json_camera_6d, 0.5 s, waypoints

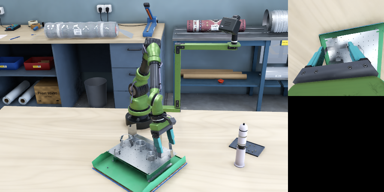R 98 222 1374, 23 94 25, -67 34 -66, 76. Camera 907, -4 -90 -42
{"arm": {"position": [0.098, 0.222, 1.374], "rotation": [0.707, 0.011, -0.707, -0.668, 0.338, -0.662], "gripper": 0.076}}

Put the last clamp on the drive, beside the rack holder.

{"arm": {"position": [0.098, 0.222, 1.374], "rotation": [0.706, 0.012, -0.708, -0.669, 0.338, -0.662], "gripper": 0.091}}
